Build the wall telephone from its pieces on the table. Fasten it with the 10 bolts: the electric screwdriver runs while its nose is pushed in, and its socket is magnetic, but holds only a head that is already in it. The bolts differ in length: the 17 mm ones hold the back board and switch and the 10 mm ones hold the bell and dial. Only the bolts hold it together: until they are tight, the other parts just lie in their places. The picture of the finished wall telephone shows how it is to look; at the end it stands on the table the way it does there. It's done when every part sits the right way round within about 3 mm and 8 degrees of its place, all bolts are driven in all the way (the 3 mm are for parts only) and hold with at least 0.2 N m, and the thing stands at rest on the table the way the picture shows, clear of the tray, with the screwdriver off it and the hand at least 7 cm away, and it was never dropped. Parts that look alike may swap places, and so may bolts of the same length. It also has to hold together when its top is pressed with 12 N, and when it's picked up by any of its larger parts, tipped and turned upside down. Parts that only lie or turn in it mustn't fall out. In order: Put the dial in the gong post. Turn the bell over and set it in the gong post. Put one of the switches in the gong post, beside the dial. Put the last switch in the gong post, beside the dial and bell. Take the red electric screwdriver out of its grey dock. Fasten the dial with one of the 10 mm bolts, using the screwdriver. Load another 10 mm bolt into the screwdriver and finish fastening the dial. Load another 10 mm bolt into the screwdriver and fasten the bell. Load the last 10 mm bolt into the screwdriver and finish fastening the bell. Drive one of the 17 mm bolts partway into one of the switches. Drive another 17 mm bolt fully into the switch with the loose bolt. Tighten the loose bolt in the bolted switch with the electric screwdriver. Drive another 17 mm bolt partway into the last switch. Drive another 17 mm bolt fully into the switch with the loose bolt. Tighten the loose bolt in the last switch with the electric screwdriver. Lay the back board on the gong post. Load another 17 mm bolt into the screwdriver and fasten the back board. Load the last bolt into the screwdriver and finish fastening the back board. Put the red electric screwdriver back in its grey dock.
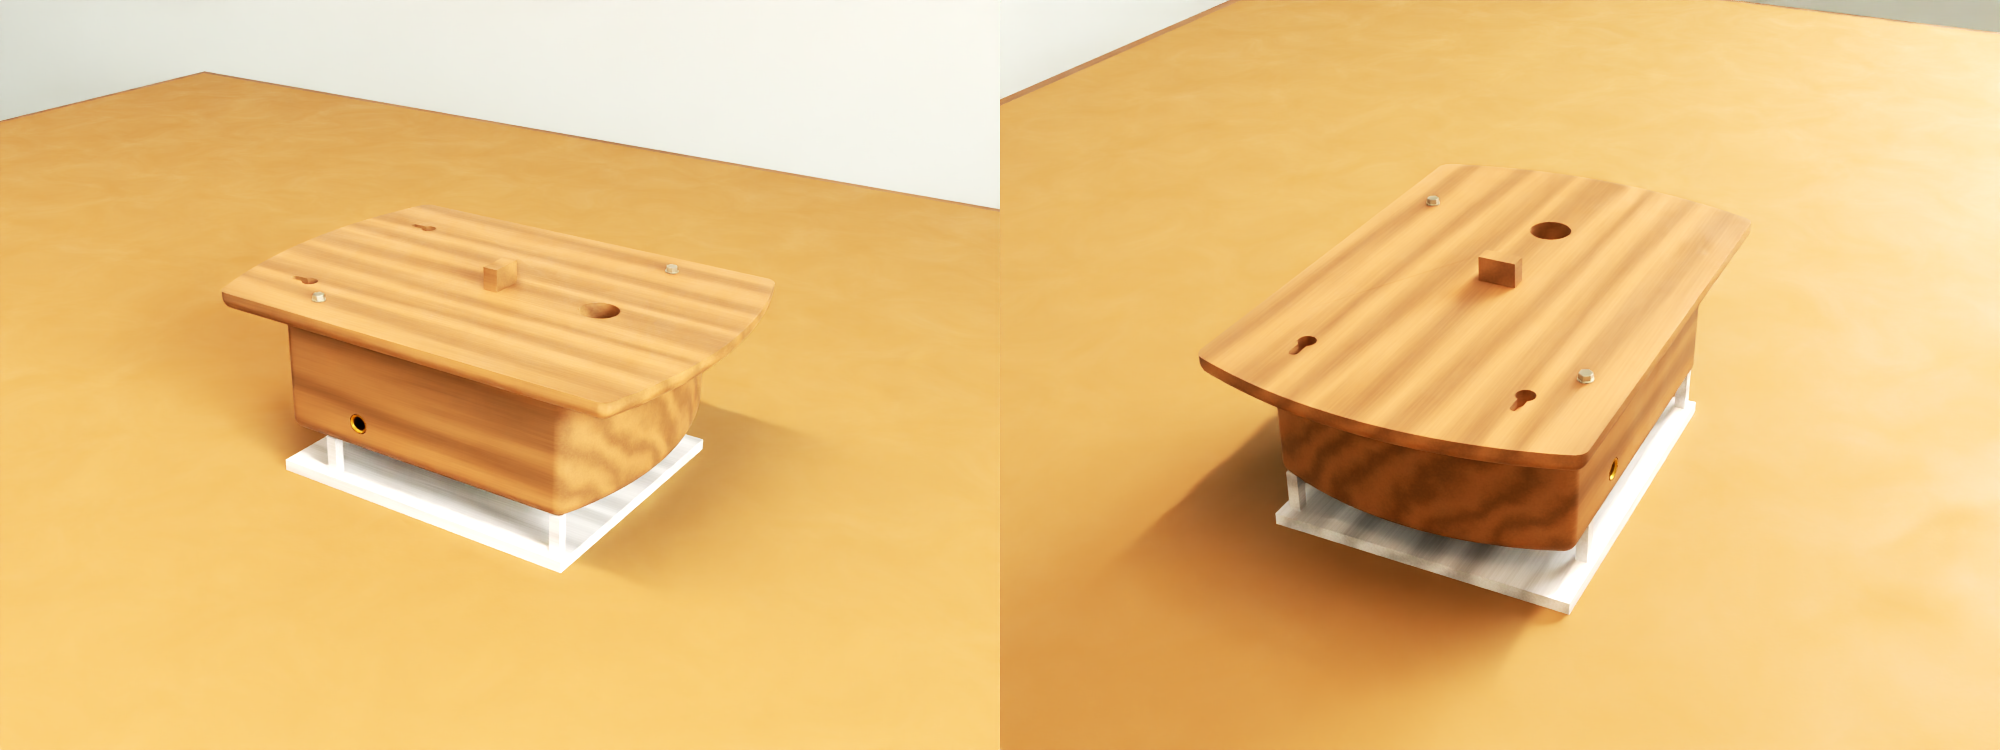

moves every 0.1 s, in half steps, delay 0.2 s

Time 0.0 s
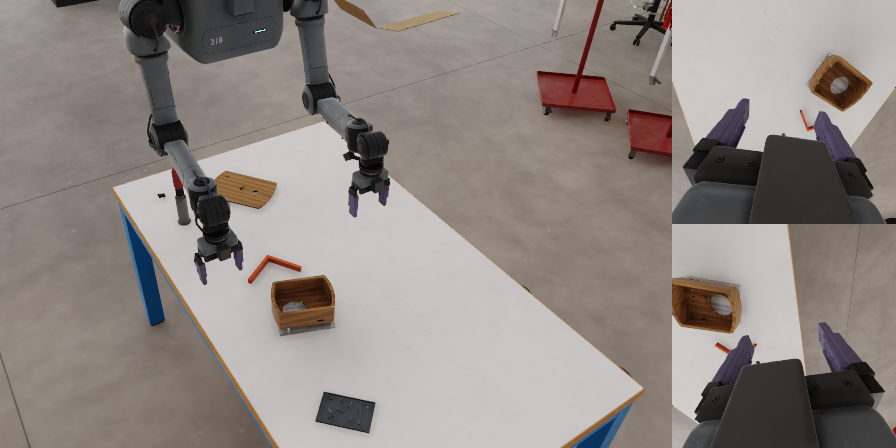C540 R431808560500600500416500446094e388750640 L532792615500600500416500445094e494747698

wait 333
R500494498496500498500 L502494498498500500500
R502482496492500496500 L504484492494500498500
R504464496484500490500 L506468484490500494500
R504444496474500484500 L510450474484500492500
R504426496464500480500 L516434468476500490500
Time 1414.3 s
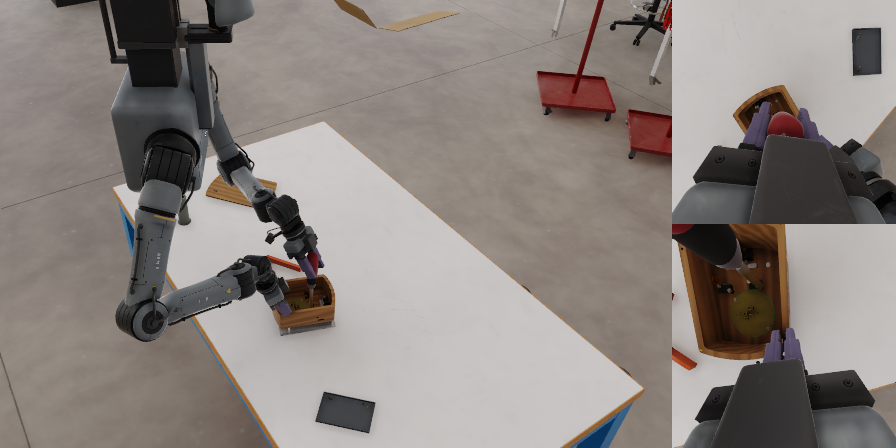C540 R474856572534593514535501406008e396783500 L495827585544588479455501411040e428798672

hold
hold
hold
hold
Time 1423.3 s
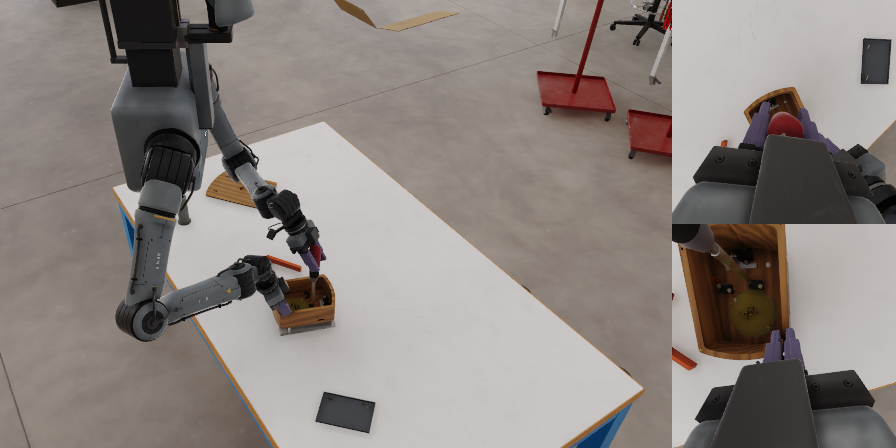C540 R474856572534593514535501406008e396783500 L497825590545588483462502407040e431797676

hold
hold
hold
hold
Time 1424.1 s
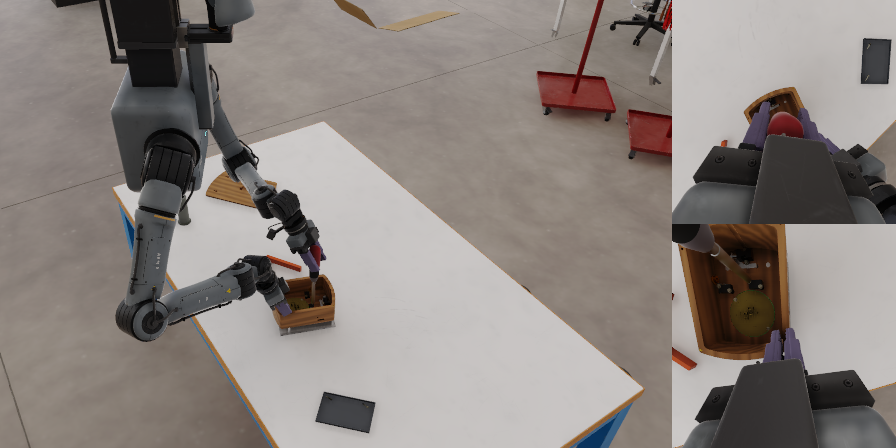C540 R474856572534593514535501406008e396783500 L497825590545588483462502407040e431797676

hold
hold
hold
hold
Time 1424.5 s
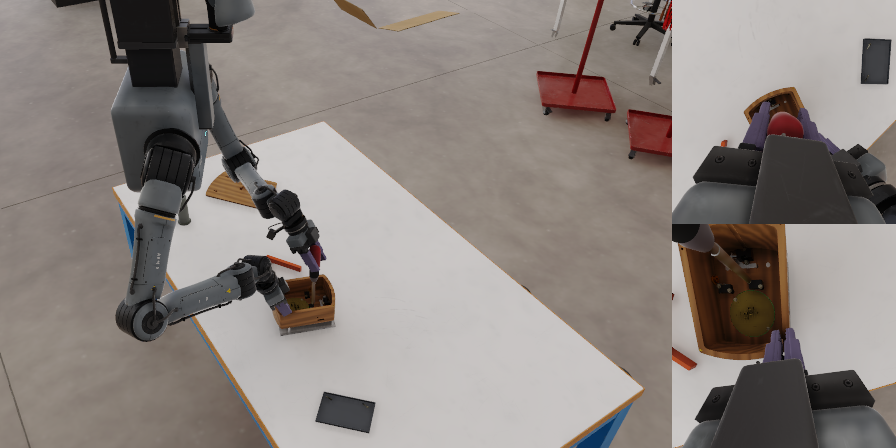C540 R474856572534593514535501406008e396783500 L497825590545588483462502407040e431797676

hold
hold
hold
hold
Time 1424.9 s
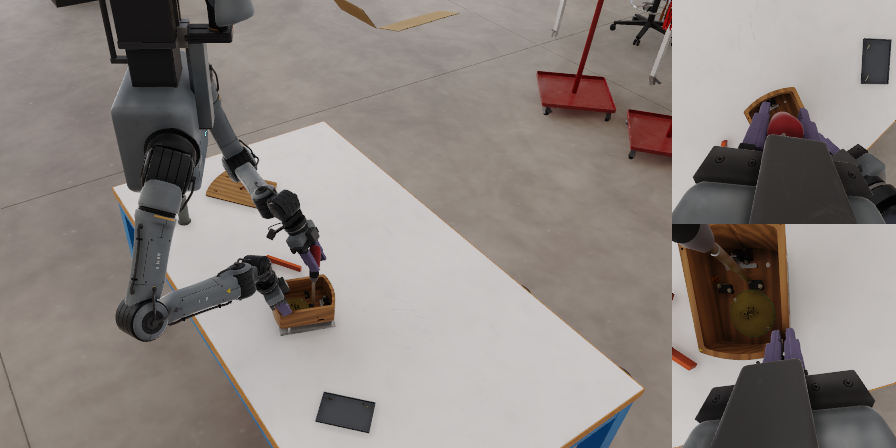C540 R474856572534593514535501406008e396783500 L497825590545588483462502407040e431797676

hold
hold
hold
hold
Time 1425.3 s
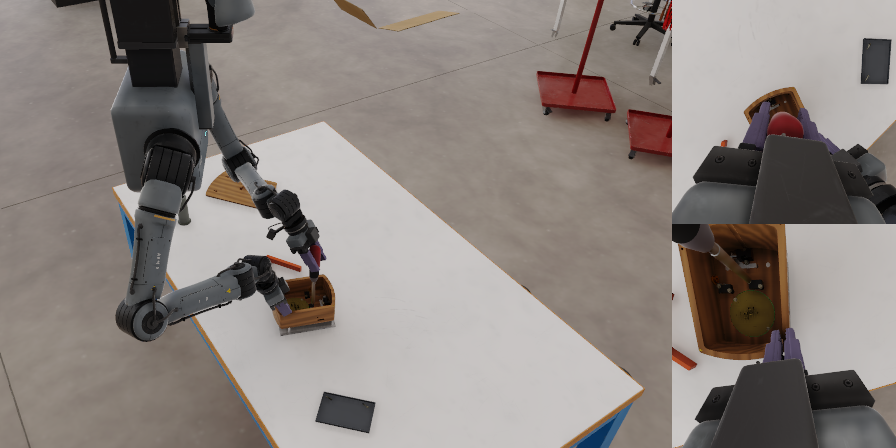C540 R474856572534593514535501406008e396783500 L497825590545588483462502407040e431797676

hold
hold
hold
hold
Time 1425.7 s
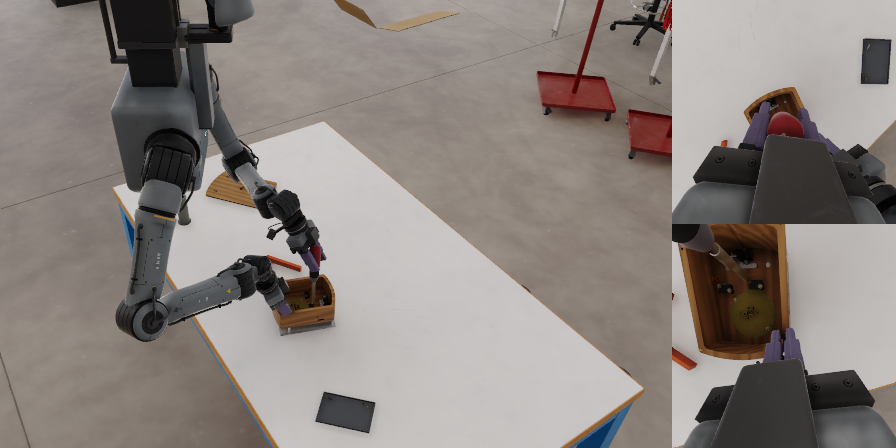C540 R474856572534593514535501406008e396783500 L497825590545588483462502407040e431797676

hold
hold
hold
hold
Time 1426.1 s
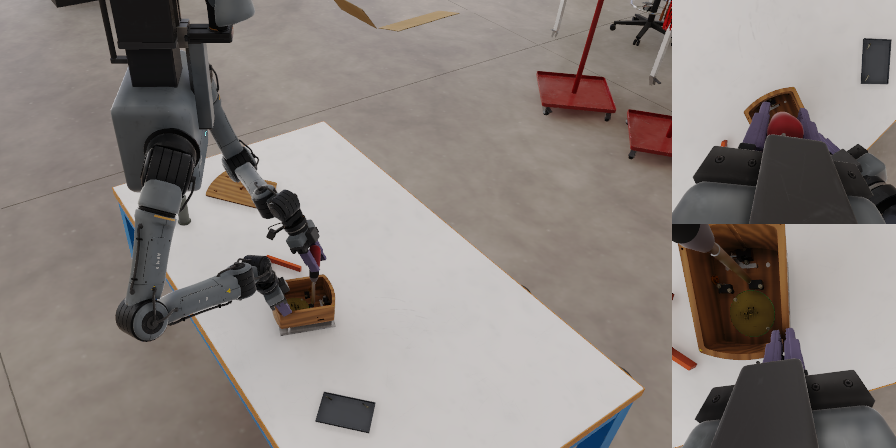C540 R474856572534593514535501406008e396783500 L497825590545588483462502407040e431797676

hold
hold
hold
hold
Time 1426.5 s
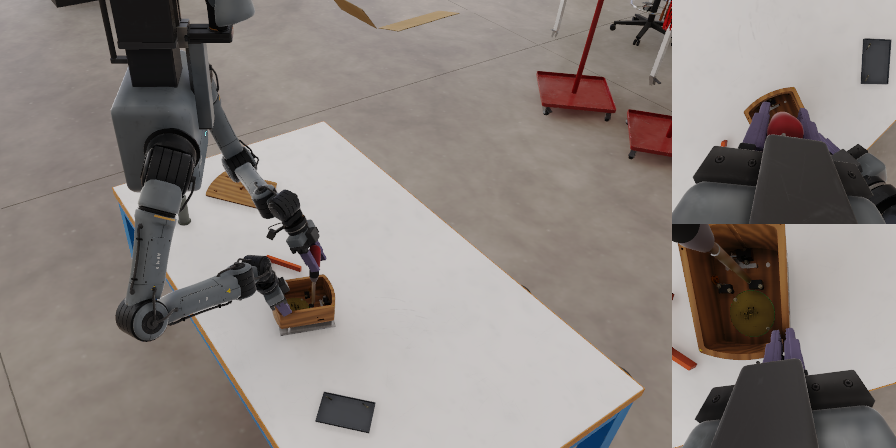C540 R474856572534593514535501406008e396783500 L497825590545588483462502407040e431797676

hold
hold
hold
hold
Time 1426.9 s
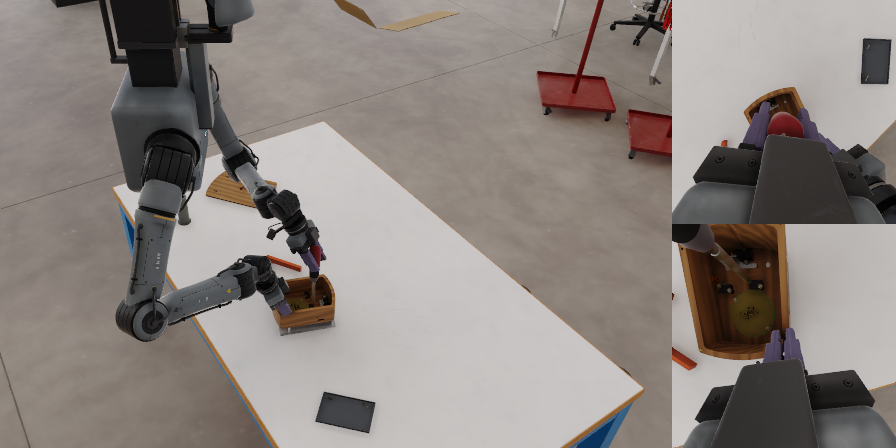C540 R474856572534593514535501406008e396783500 L497825590545588483462502407040e431797676

hold
hold
hold
hold
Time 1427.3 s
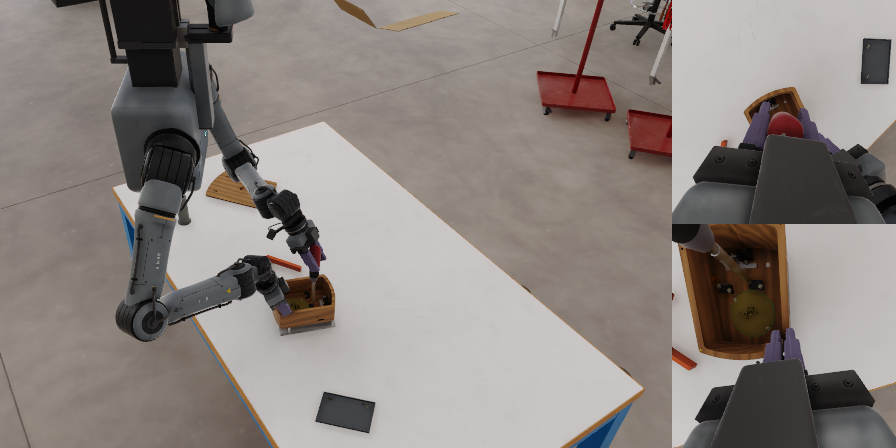C540 R474856572534593514535501406008e396783500 L497825590545588483462502407040e431797676

hold
hold
hold
hold
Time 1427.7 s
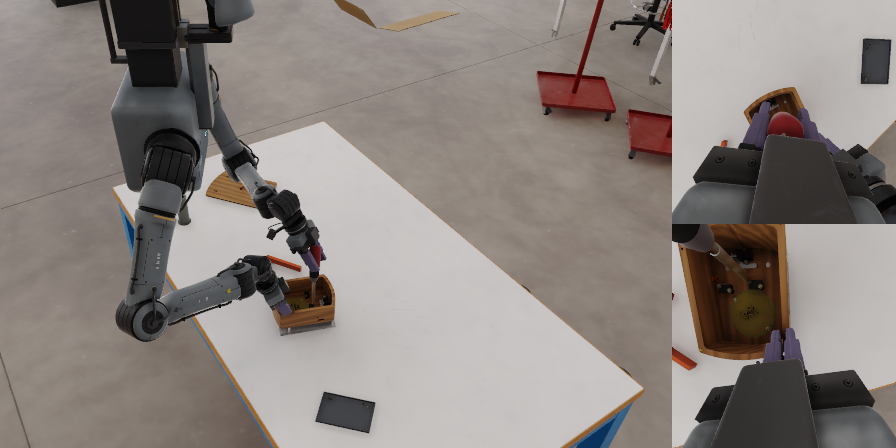C540 R474856572534593514535501406008e396783500 L497825590545588483462502407040e431797676

hold
hold
hold
hold
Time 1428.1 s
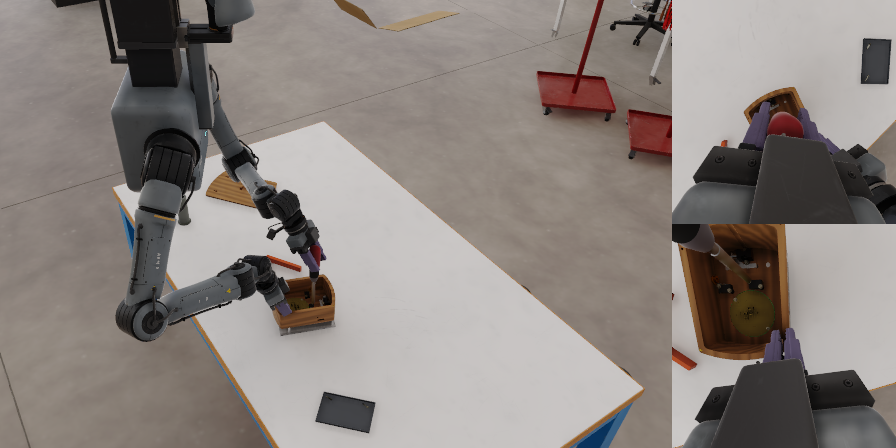C540 R474856572534593514535501406008e396783500 L497825590545588483462502407040e431797676

hold
hold
hold
hold
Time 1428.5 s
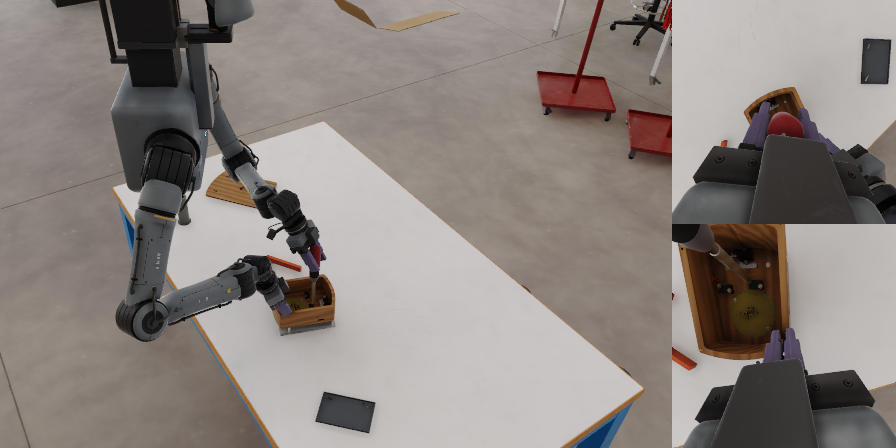C540 R474856572534593514535501406008e396783500 L497825590545588483462502407040e431797676

hold
L497502502
L493500500
L496500500
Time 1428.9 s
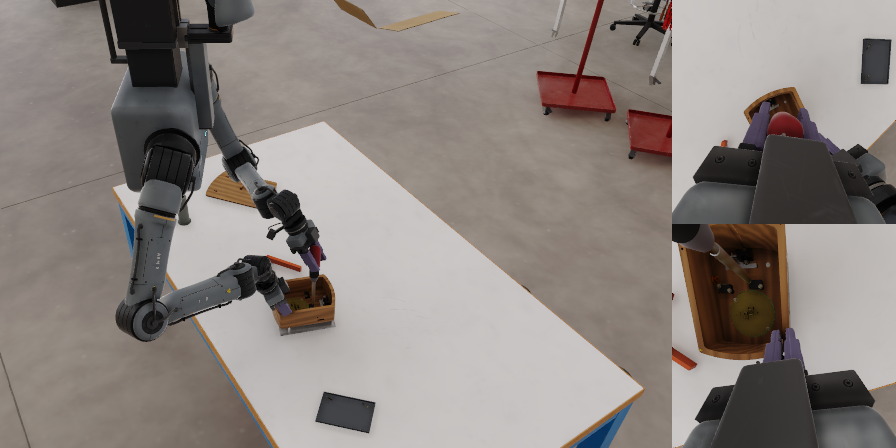C540 R474856572534593514535501406008e396783500 L497825590545588483462502407040e431797676

L501500502
L502500503
L498500504
L497500502500500500500
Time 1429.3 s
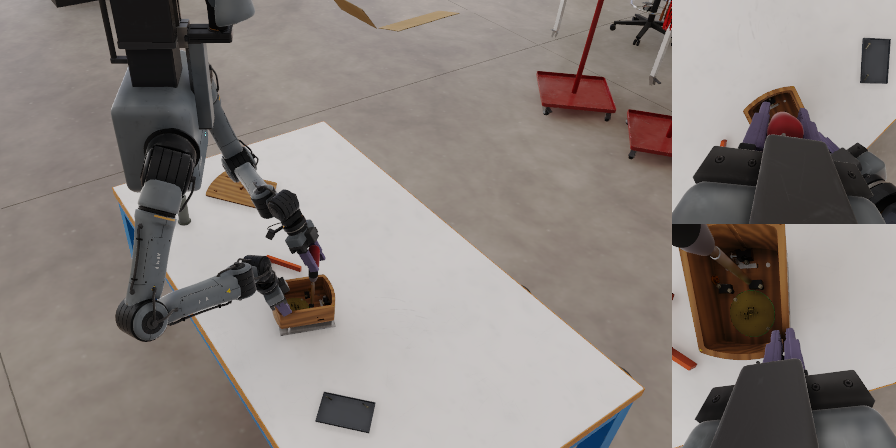C540 R474856572534593514535501406008e396783500 L496825590545588483462501407040e430797676

L501500497
L502500499
L503500505
L499500505
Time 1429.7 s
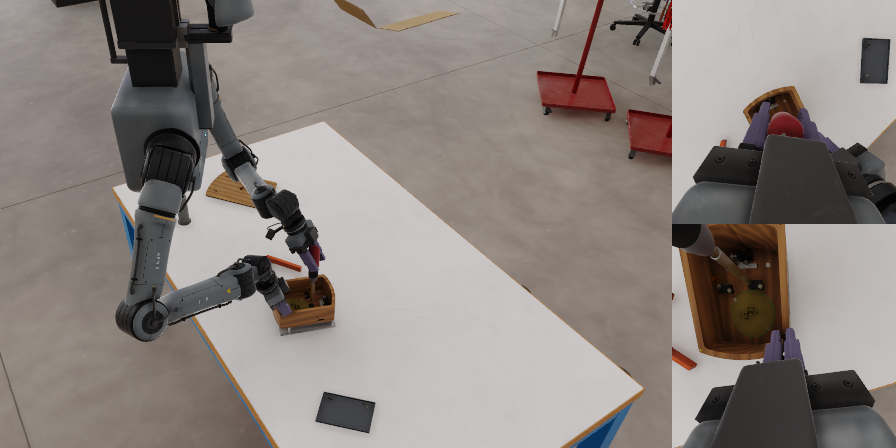C540 R474856572534593514535501406008e396783500 L496825590545588483462502407040e431797676

L496500500
L496500498
L503500498
L503500501
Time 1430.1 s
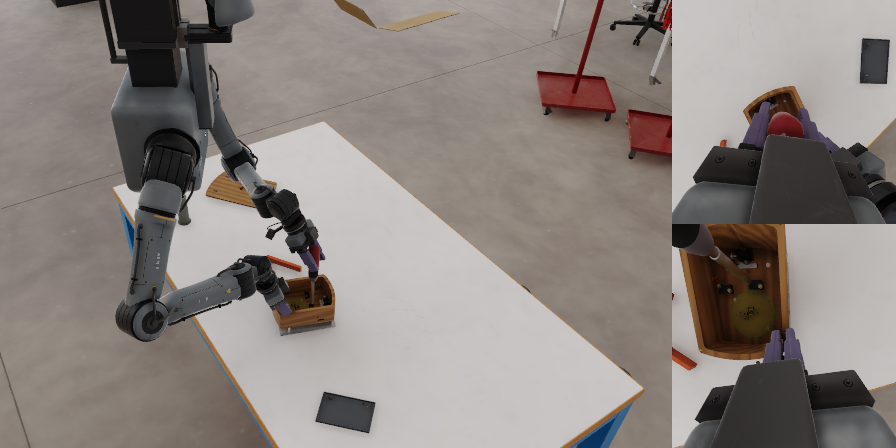C540 R474856572534593514535501406008e396783500 L496825590545587483462502407040e431797677

L496500505
L495498503
L498498497
L501498497
